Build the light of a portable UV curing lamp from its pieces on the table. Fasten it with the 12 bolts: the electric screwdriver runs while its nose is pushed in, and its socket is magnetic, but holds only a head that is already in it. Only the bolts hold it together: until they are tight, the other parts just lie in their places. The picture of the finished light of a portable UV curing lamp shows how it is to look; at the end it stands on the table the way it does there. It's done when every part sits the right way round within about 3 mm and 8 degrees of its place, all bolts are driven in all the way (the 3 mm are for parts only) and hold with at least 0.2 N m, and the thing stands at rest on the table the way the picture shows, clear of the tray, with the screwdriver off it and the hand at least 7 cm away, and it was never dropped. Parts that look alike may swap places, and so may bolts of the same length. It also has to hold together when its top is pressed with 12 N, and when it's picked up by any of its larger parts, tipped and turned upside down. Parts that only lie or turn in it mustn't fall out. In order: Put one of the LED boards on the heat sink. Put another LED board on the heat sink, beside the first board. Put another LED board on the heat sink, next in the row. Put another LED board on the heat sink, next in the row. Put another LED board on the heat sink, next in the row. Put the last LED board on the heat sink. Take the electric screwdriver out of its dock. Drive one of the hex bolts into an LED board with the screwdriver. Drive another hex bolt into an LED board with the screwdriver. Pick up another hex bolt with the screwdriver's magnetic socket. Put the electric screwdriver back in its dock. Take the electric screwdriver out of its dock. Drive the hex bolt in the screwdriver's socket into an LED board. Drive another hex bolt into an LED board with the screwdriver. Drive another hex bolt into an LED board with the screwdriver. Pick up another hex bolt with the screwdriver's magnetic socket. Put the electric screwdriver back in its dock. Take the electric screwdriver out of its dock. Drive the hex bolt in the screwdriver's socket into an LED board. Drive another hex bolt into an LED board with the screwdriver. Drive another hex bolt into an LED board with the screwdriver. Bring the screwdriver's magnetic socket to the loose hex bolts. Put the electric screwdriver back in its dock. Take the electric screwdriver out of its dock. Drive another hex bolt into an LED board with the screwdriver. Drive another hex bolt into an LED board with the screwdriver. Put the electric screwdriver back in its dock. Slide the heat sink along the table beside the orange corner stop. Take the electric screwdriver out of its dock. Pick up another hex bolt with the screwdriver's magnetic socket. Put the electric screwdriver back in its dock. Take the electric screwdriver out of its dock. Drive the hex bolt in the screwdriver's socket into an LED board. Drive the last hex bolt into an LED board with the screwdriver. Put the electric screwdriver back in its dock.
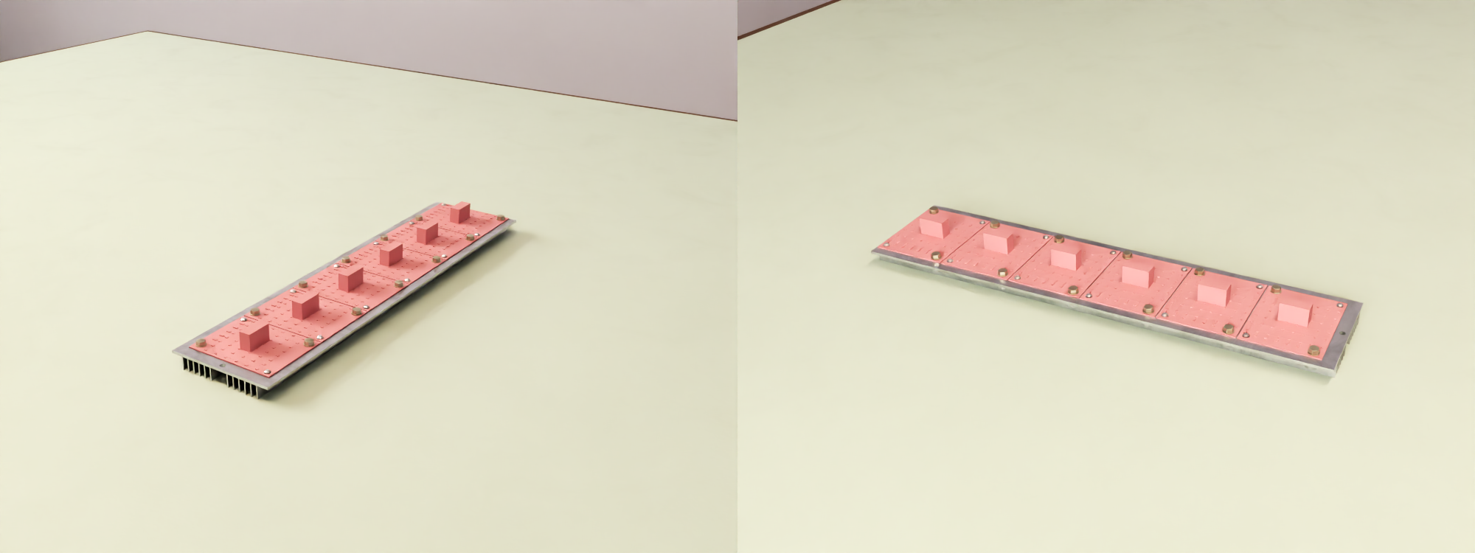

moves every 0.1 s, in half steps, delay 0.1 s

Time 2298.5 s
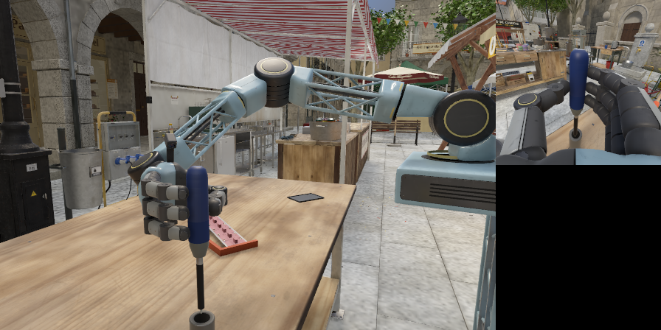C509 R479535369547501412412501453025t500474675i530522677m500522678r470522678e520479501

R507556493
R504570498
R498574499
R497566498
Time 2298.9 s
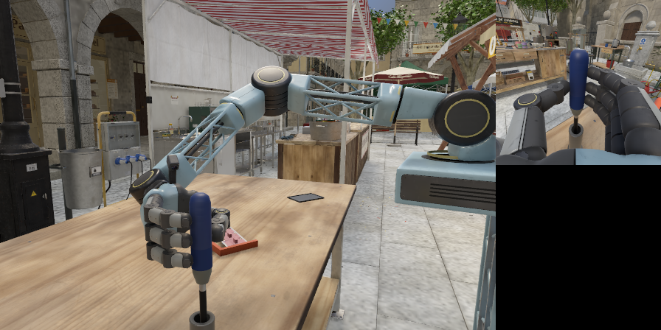C509 R481547367547501412412501453025t500474675i530522677m500522678r470522678e518487499

R498554499
R500540500
R501528503
R501516503
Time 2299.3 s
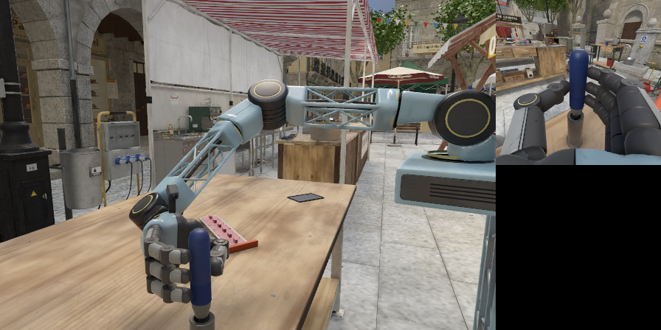C509 R480559367547501412412501453025t500474675i530522677m500522678r470522678e516496497

R500508500
hold
hold
hold
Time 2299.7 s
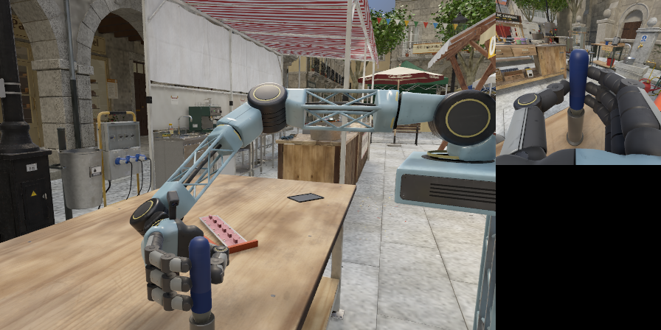C509 R480562367547501412412501453025t500474675i530522677m500522678r470522678e516497497

R500500500
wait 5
R500502500t500514495i500492497m500493498r500492497
Rt500501500i500499500m500499500r500499500
Rt500499500i500501500m500501500r500501500
